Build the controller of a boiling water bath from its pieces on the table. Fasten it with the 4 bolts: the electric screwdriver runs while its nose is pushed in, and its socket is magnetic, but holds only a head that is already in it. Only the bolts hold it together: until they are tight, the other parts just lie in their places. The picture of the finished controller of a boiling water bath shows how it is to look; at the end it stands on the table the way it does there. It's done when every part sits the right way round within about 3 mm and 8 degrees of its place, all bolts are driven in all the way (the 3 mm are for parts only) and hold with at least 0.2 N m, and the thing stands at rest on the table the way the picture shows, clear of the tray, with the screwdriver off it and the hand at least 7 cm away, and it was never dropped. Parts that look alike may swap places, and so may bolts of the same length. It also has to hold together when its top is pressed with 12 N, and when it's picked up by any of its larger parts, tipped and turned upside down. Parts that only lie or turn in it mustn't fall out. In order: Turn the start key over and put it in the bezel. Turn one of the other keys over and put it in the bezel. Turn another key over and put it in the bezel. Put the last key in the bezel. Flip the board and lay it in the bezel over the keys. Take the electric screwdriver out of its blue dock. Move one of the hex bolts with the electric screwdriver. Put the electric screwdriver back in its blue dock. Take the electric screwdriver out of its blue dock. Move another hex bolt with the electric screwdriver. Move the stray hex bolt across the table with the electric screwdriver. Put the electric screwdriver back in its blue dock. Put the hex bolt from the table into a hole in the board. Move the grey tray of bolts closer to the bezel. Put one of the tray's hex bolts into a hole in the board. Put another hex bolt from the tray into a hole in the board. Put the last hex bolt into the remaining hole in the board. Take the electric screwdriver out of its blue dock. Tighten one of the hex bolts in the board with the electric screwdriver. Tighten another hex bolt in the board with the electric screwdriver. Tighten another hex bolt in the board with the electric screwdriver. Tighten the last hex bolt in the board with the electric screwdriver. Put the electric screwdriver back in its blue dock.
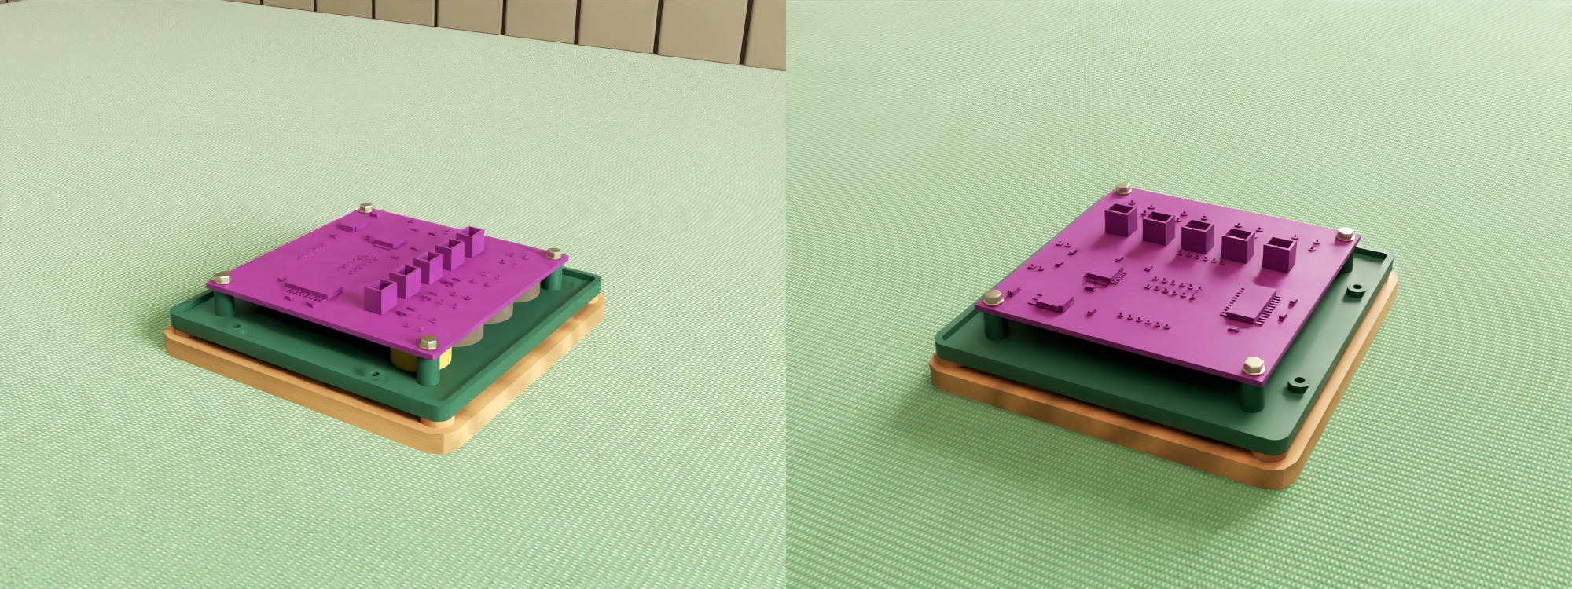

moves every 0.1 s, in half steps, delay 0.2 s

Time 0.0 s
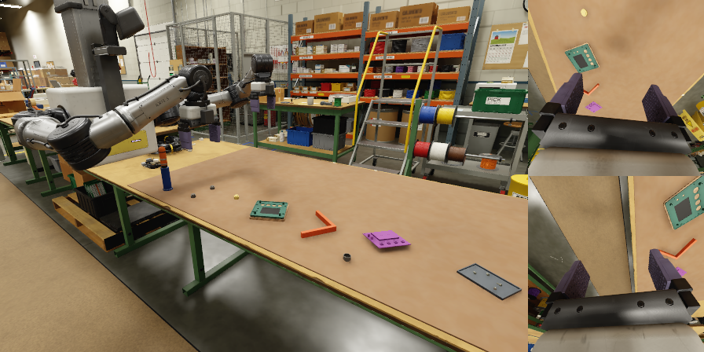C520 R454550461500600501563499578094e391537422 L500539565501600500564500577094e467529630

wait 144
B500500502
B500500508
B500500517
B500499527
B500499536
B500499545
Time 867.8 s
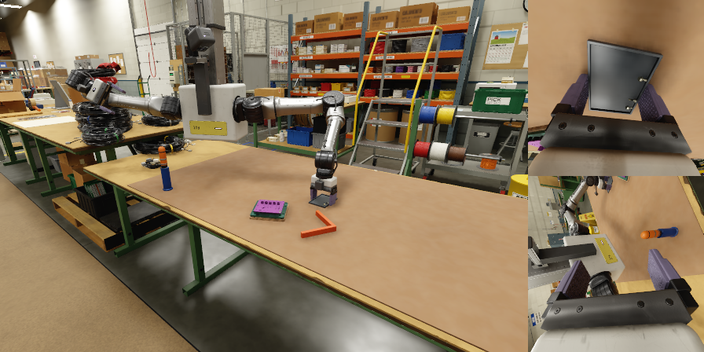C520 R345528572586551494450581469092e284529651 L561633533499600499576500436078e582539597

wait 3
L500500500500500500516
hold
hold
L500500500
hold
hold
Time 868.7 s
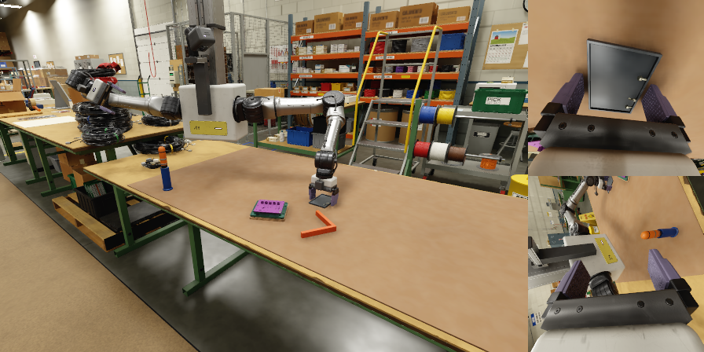C520 R345528572586550494450581469092e284529651 L562633533499600499576500436094e582539597

hold
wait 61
L500488500
L500468500e502498520
L502446500
L502430500
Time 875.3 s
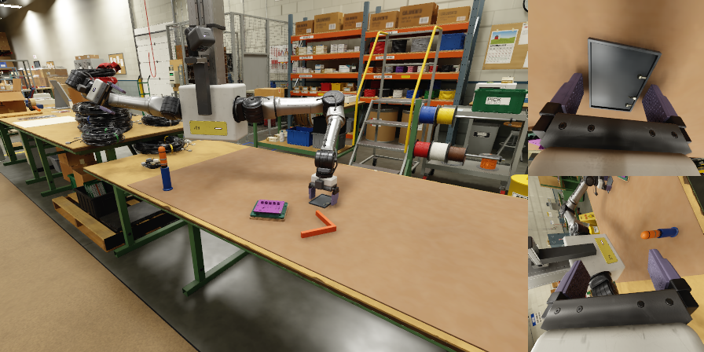C520 R345528572586550494450581469092e284530651 L561630533499600499576500435094e582538599

L502436502502506498500
L502458504505518493500
L504476503508526487500e502504498
L506488503510530485500
L506494501510532485500
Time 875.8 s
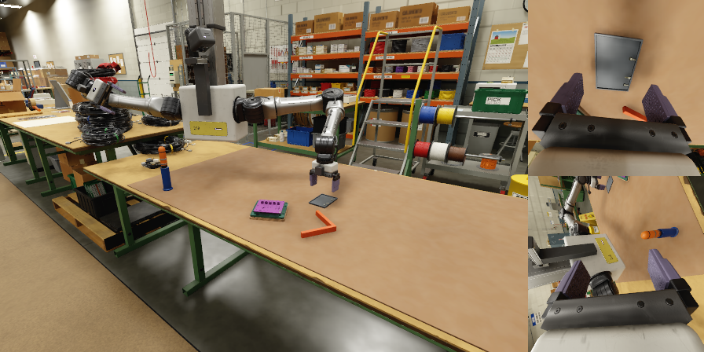C520 R345528572586550494450581469092e284529651 L563616534505600502569498427094e582536604

L508500503512532484500
L508498503510532485500
L508498503510532485500
L508498503510532485500
L508500501508532485500
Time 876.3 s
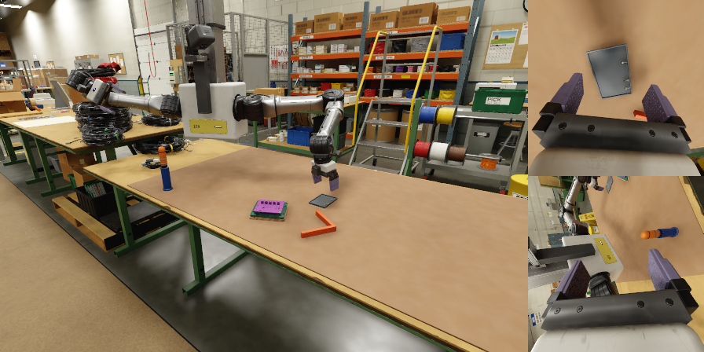C520 R345528572586550494450581469092e284528651 L565615535521597508543498410094e582536600

L508500499506532483500
L508498501504532481500
L508498501500532482500
L508500499500532482500
L508500499500532482500
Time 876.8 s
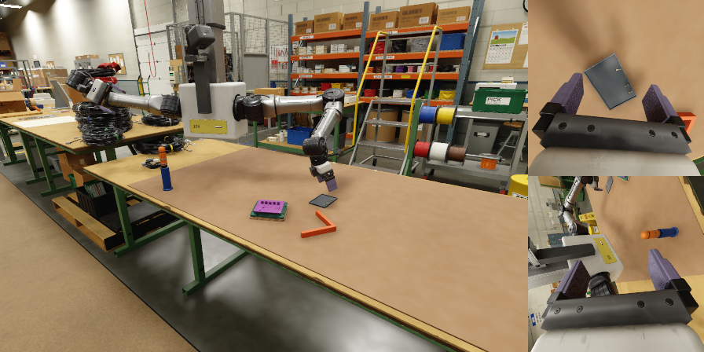C520 R345528572586550494450581469092e284528651 L567614535540592502510498401094e582535599

L508498497500532482500e501502506
L508498499500532482500
L508498499500532482500
L508498499498532482495
L506498497496532482500
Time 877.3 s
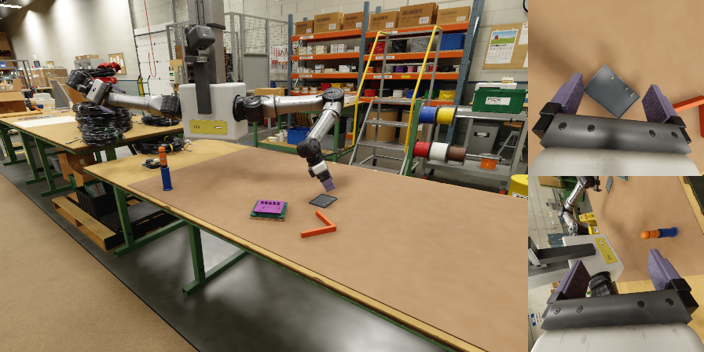C520 R345528572586550494450581469092e284529651 L569614534553584489482498402094e582535600

L506498497494532483483
L506498497492532485500
L506498499492532485486
L506498497490532485500
L503498496490532485486
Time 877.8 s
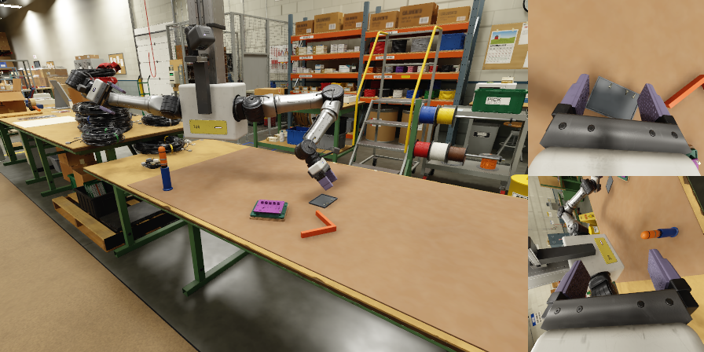C520 R345528572586550494450581469092e284529651 L571614534559574467453498412068e582531603

L504498498490532485500
L502500498488532485486e500496516
L501504496488532485500
L501516496492526487495
L504538500495516493500
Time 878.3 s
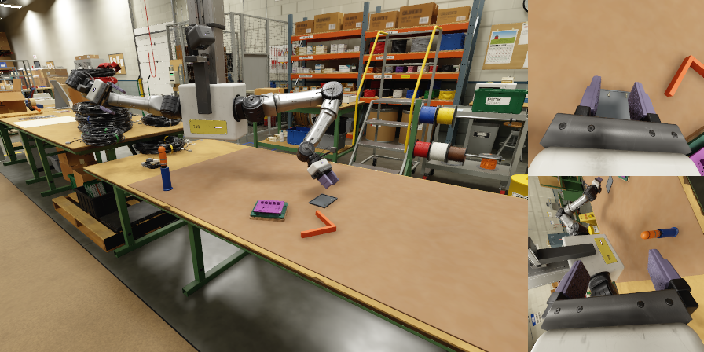C520 R345528572586550494450581469092e284528651 L571614533555561443428499430043e582529607

L502546500498508496500
L500542500
L500530500
hold
L500502500
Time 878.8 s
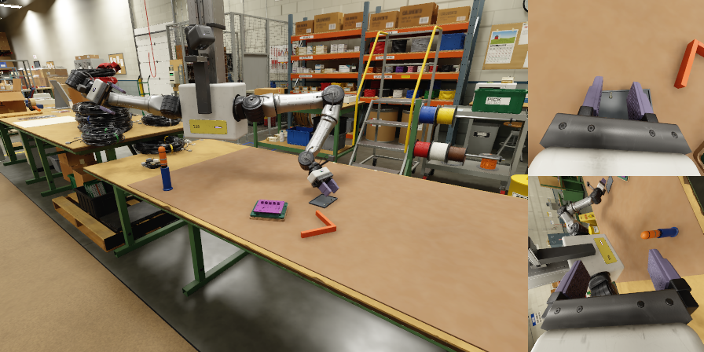C520 R345528572586551494450581469092e284528651 L572624532552558437423500436040e582534600

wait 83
L500500500500500500486
L502506500
L504512501498502500474
L504516501
L504516501500502500500
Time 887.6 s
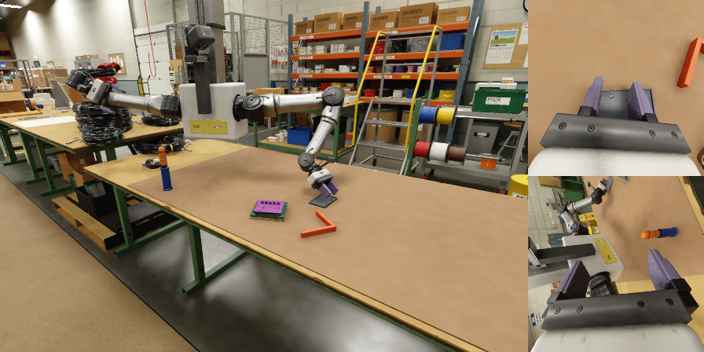C520 R345528572586550494450581469092e284528651 L572625532552557437423500436033e582534599

L502510500
L500504500
hold
hold
hold
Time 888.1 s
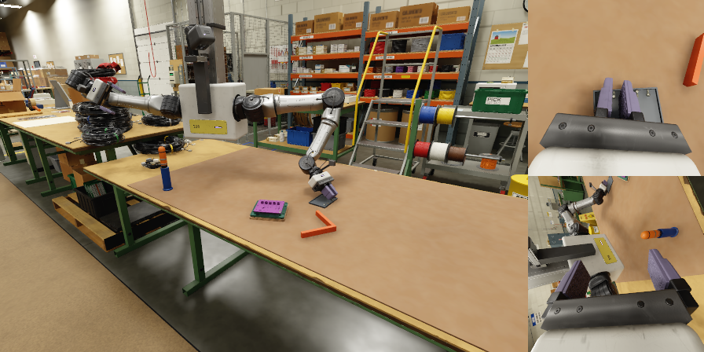C520 R345528572586550494450581469092e284528651 L572627533551557436422500437014e581535598

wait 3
L500502500
L500504500
L500506500
L500506500
hold
hold
L500502502500500502486
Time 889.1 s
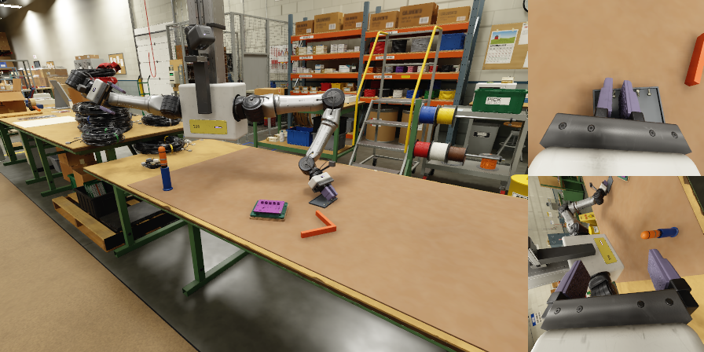C520 R345528572586550494450581469092e284528651 L573628533552557436422500437014e581536597

hold
hold
hold
hold
hold
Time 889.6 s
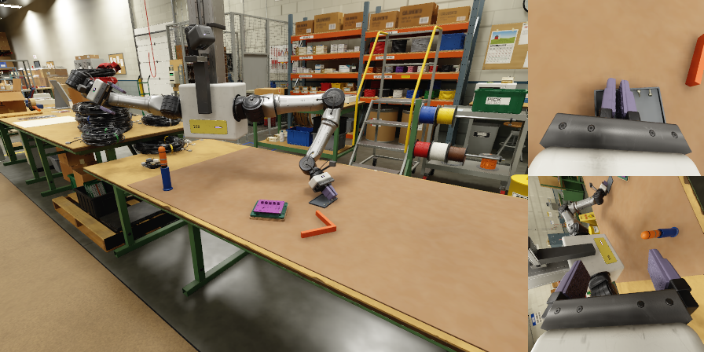C520 R345529572586550494450581469092e284528651 L573628533551557436422500437006e581536598

hold
hold
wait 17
L498502500
L498488500
L498466500e502484530
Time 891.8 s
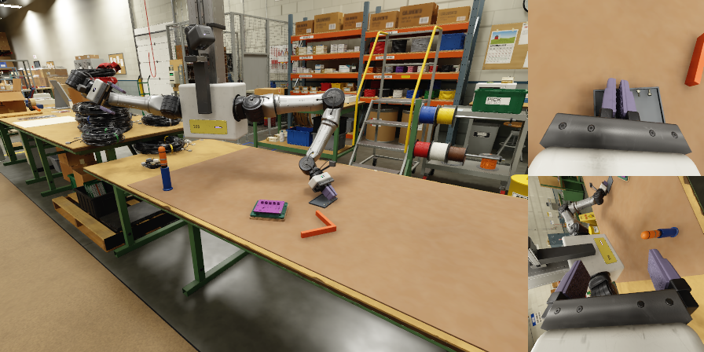C520 R345528572586550494450581469092e284528651 L573628533551557436422499437006e581536598

L494444499
L488430498
L486442498505492505500
L484472498510482513500
L477490497512476519500
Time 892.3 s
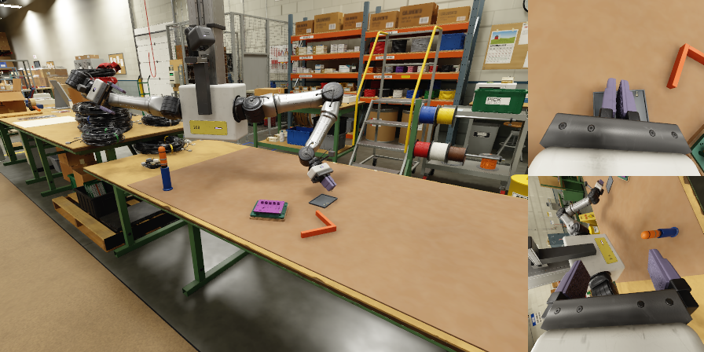C520 R345528572586550494450581469092e284529651 L570614533552561440425499434006e582529606

L475496497515474520500
L473500497517472520500
L471502498517472520500
L469504496515472520500
L469504498515472520500
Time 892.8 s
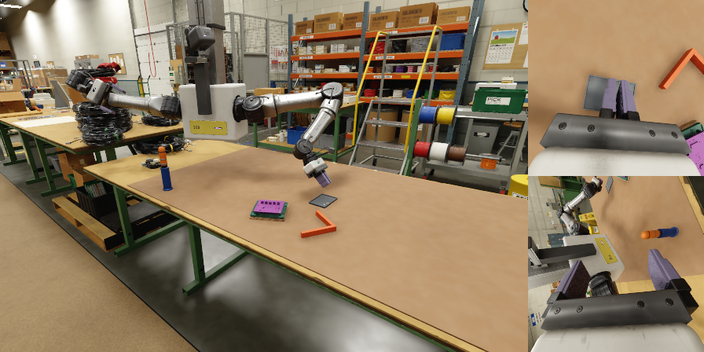C520 R345528572586550494450581469092e284529651 L564613532552576461442497418006e581531602

L468502498515474520500
L468502498513474521500
L467504496509472523500
L467502494507472525500
L465502494505474526500
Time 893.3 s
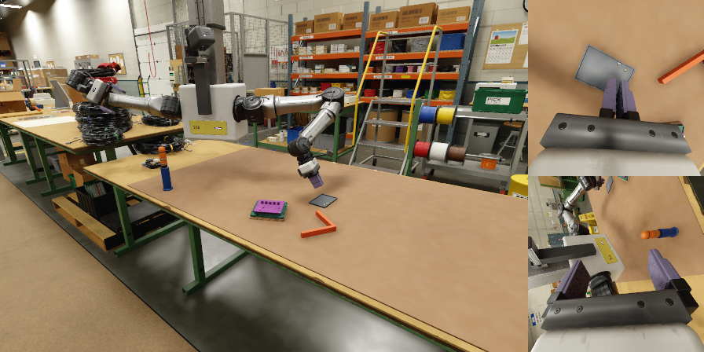C520 R345528572586550494450581469092e284529651 L555614531542589483466498406006e581535596

L465502494503474524500
L465502494503472524500
L465502494503472526500
L465502494503474526500
L465500494505474526500
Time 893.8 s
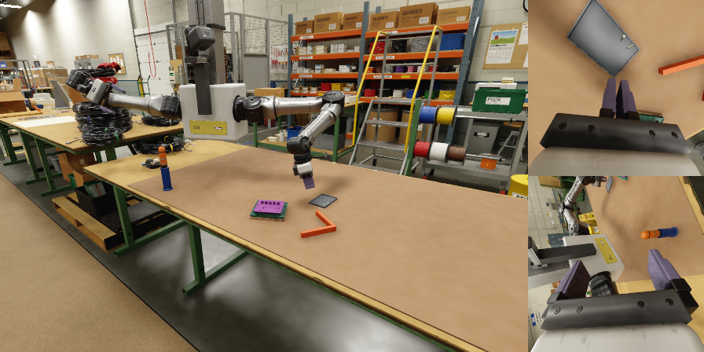C520 R345528572586550494450581469092e284529651 L545615530522597495492496400006e581538592

L465500492501472526500
L465500490497472525500
L465500490495474525500
L465500490493474525500
L465500490491472523500
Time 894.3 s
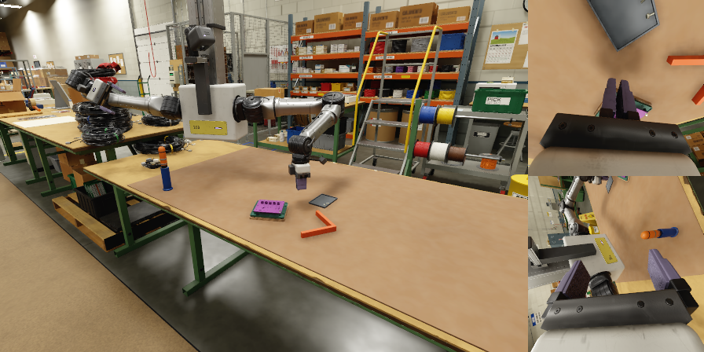C520 R345528572586550494450581469092e284529651 L535615527499600497518497402006e580539590

L465500492491472523500e503506508
L467500492491474525500
L471500492491474525500
L475502493493474523500
L477500493493474523500
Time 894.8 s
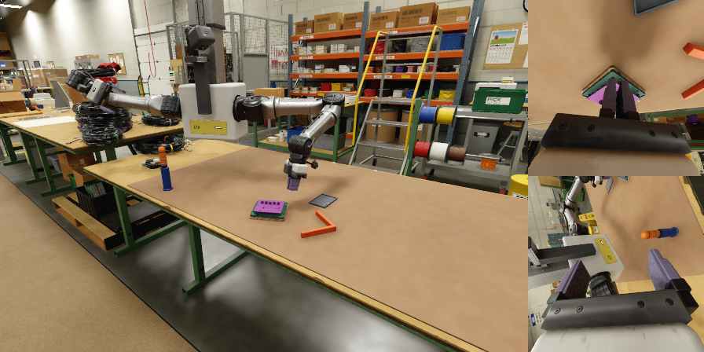C520 R345528572586550494450581469092e284529651 L526615525477596485546497411006e581539593

L479508493494482517500
L483518494497492506500
L488516498
hold
L500500500
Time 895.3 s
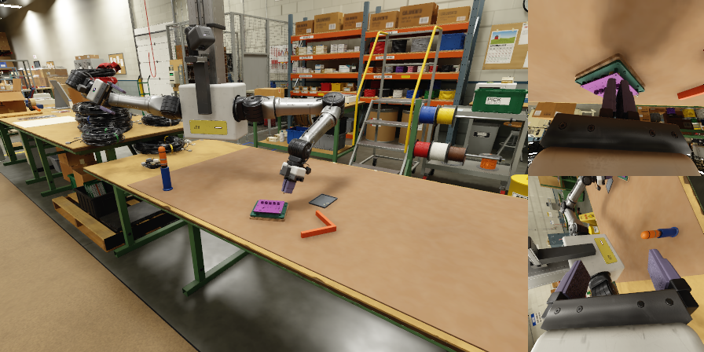C520 R345528572586550494450581469092e284529651 L521618523470593479556499417006e581540592

hold
hold
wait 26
L500502500
L502512500
L502526500
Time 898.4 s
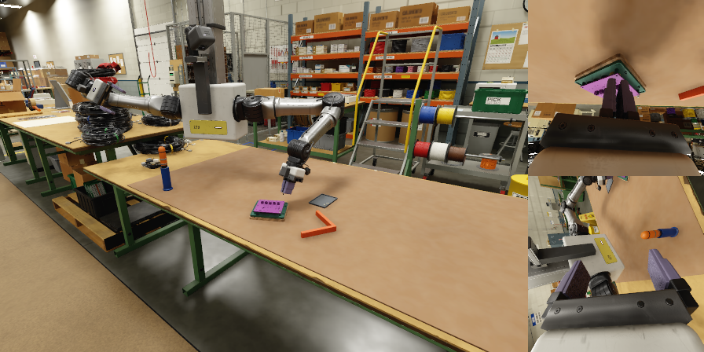C520 R345528572586550494450581469092e284529651 L521618523470593479556499417006e581540592

L502530500
L500526500
L500516500
L502506500
hold
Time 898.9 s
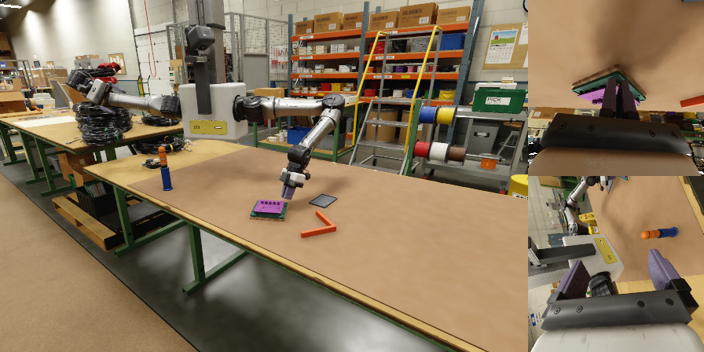C520 R345528572586550494450581469092e284529651 L521624523470593479555499417006e580541589

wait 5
L498502500
hold
L498502500
hold
hold
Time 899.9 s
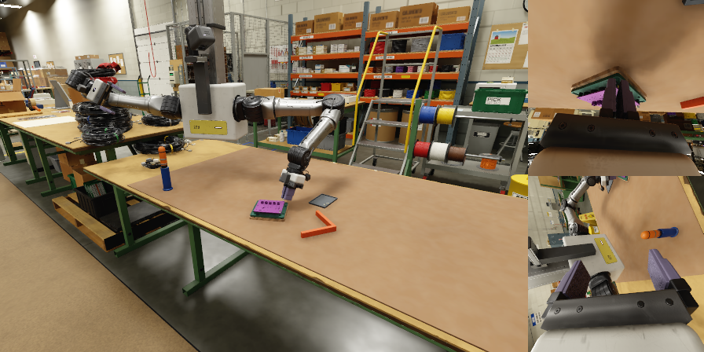C520 R345528572586550494450581469092e284529651 L521625523470593479556499417006e580542589

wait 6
L500502500
hold
L500504500
hold
L500504500
hold
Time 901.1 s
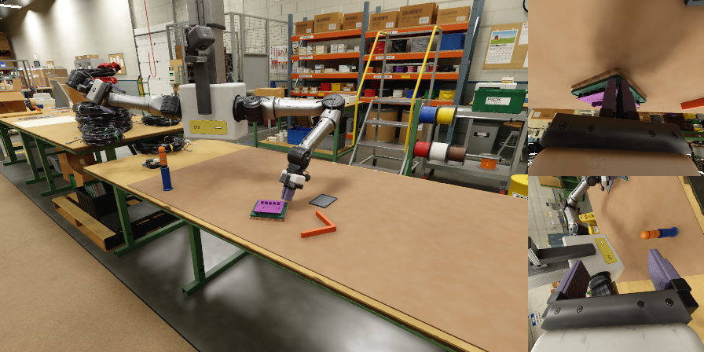C520 R345528572586550494450581469092e284529651 L521625523470593479556499417006e580542588

hold
hold
hold
hold
hold
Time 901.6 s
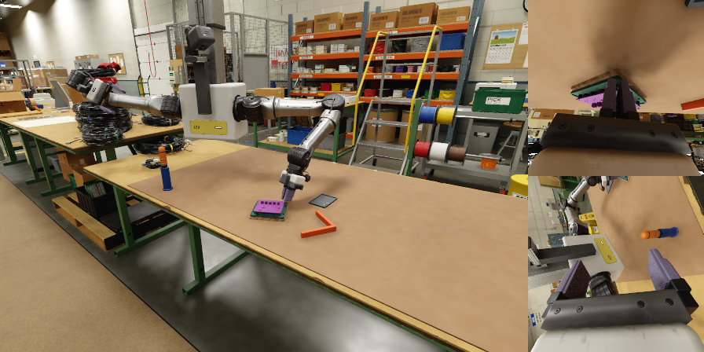C520 R345528572586550494450581469092e284529651 L521626523470593479556499417006e580542588

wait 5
L500502500
L500504500
L500504500
L500504500
hold
hold
hold
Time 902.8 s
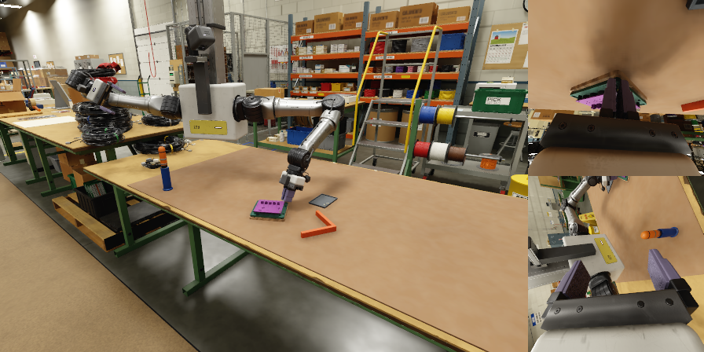C520 R345528572586550494450581469092e284529651 L521626523470593479556499417006e580542588

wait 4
L498500500500500500514
L498500500500500500506
hold
hold
hold
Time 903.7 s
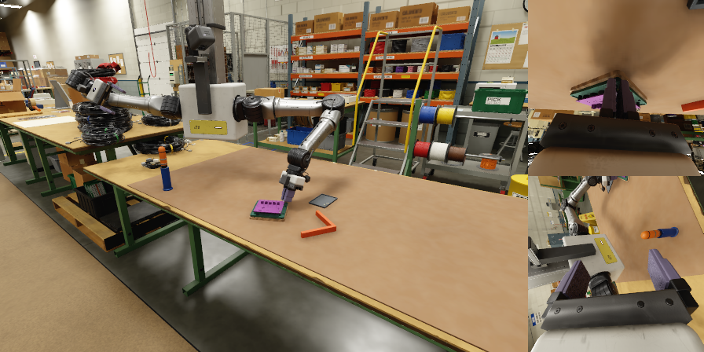C520 R345528572586550494450581469092e284529651 L521626523470593479556499417010e580542588

hold
hold
hold
hold
hold
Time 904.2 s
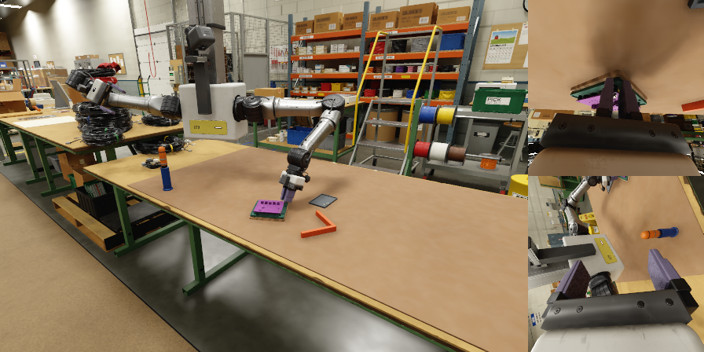C520 R345528572586550494450581469092e284529651 L521626523470593479556499417012e580542588

hold
hold
hold
hold
hold
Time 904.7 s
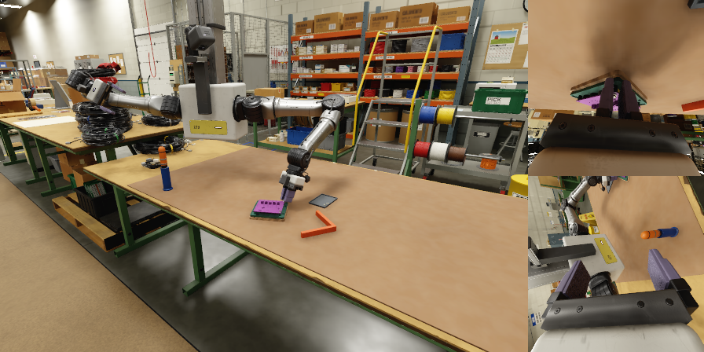C520 R345528572586550494450581469092e284529651 L521626523470593479556499417012e580542588

hold
hold
hold
hold
hold
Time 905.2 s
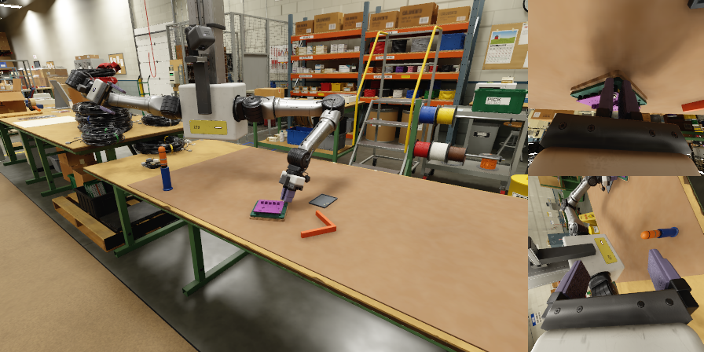C520 R345528572586550494450581469092e284529651 L521626523470593479556499417012e580542588

hold
hold
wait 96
L500488500
L500468500
L506454499502496498500
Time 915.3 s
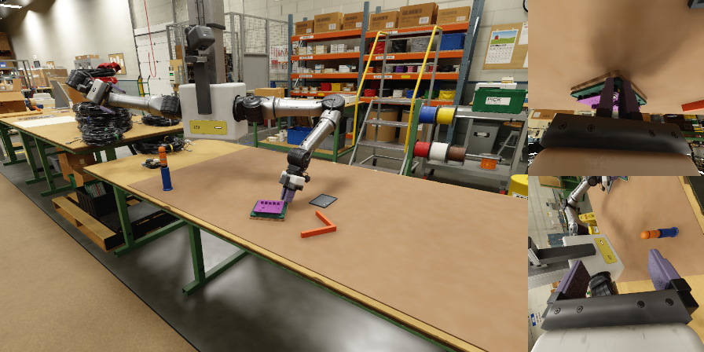C520 R345528572586550494450581469092e284529651 L521624523470593479556499417012e580542588

L514452500505492495500
L520462500509484493500
L522480499513476490500
L522492501514470486500
L524498501516468486500
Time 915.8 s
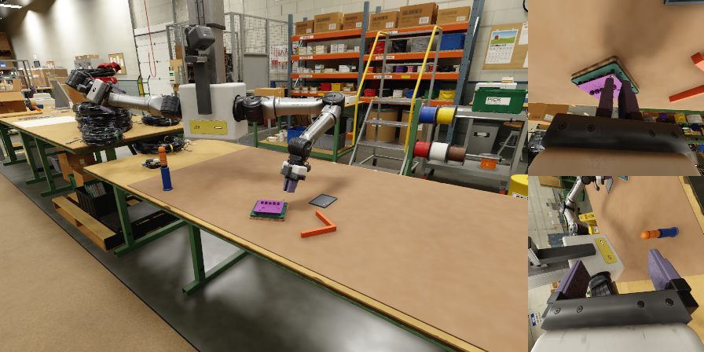C520 R345528572586550494450581469092e284529651 L526615523479596482567501426012e581539592

L527500503516468486500
L529500502516470486500
L527500503516470486500
L527500503516470486500
L527500503517470490500
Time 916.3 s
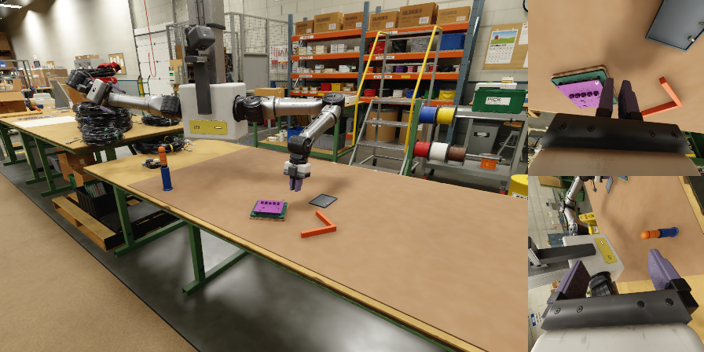C520 R345528572586550494450581469092e284529651 L532615524494600492585501447012e580540589

L525500503519468494500
L525500503521468493500
L525500503521470493500
L525500503520470496500
L525500505520470496500
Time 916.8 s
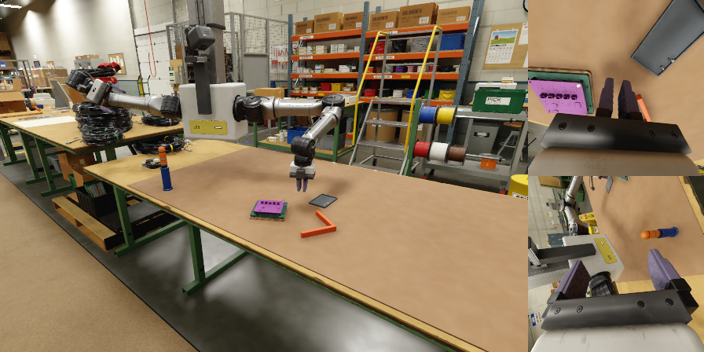C520 R345528572586550494450581469092e284529651 L539615525501599510597501474012e579541585

L525500505522470495500
L523500503522470495500
L523500503520468498500
L521500503520468501500
L521500503521470505500
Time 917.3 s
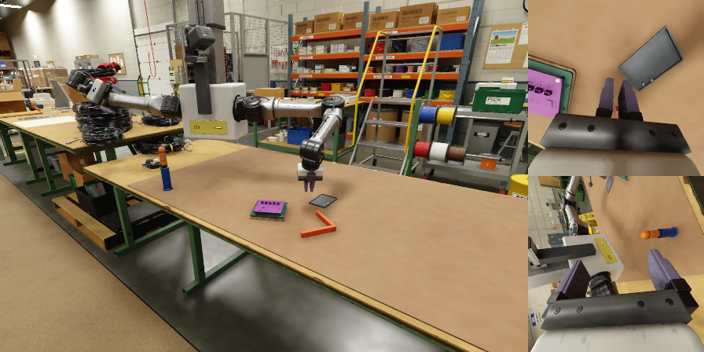C520 R345528572586551494450581469092e284529651 L546615526499596529600500504012e578543582

L521498503521470505500
L521498503521470505500
L521498503521468505500
L522498501521468505500
L520498501519470506500
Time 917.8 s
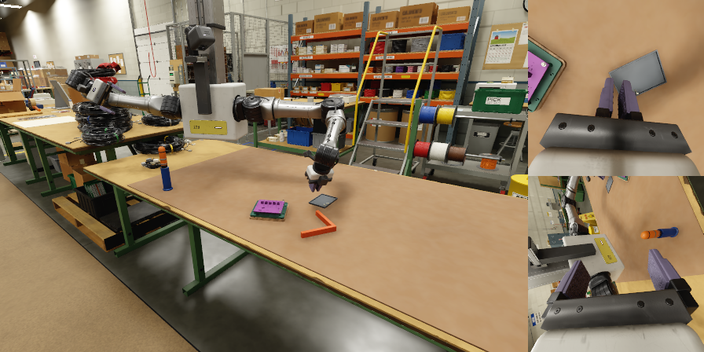C520 R345528572586550494450581469092e284529651 L552614527481586546593502536012e577544580

L518498502519470508507
L520498501517470510500
L520498500516470514513
L520496500514470514500
L518496500516468514520
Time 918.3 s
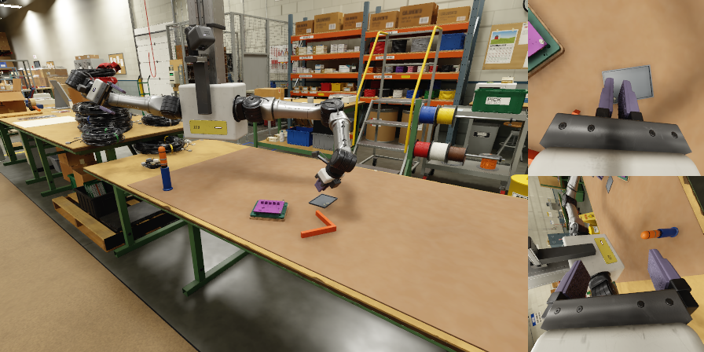C520 R345528572586550494450581469092e284529651 L557614527461576551581502559012e577546578

L518498500516468514500
L516502500516470514509
L512504499514470514500
L512516499512474513500
L514538500507484507500
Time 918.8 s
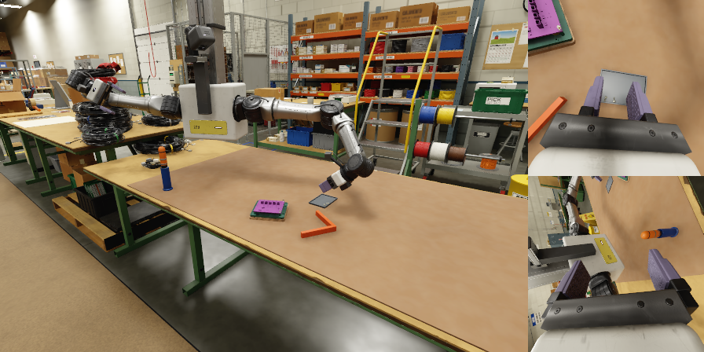C520 R345528572586550494450581469092e284529651 L561614527436562546559501580039e576548577

L510546499504494503500
L504542500
L500530500500500500504
hold
hold
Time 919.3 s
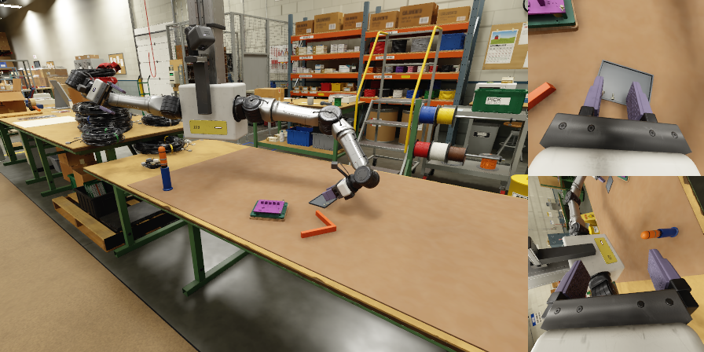C520 R345528572586551494450581469092e284529651 L563624527430557544553500585039e573553572

hold
L500500500
hold
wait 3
L500500500500500500503
hold
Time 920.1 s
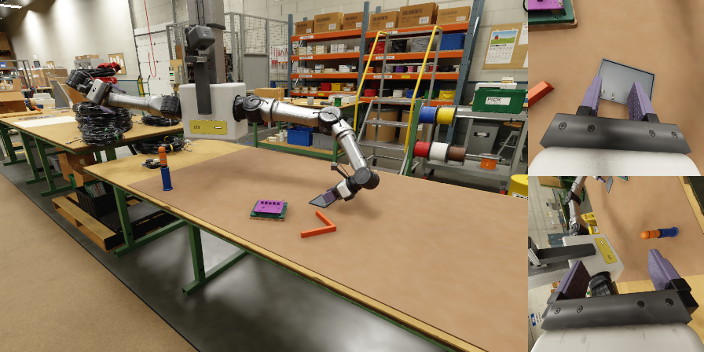C520 R345528572586550494450581469092e284529651 L564624527431557543553500585043e573553572

hold
hold
L500500500500500500503
L500500500500500500494
hold
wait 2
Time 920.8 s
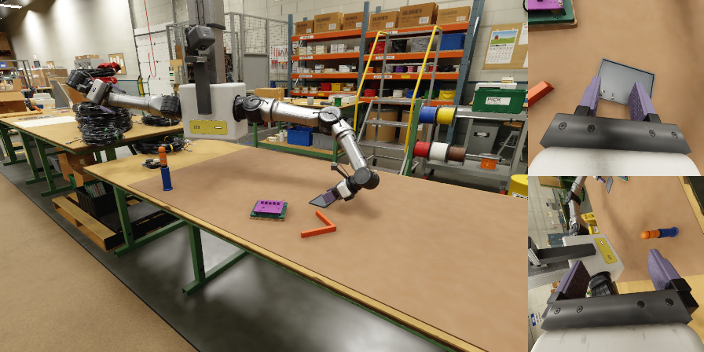C520 R345528572586550494450581469092e284529651 L564624527431557543553500585040e573553572

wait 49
L500502500500500500497
L500506500
L498512500500498500500
L498516500500498498497
L500516500
L500512500500500500497
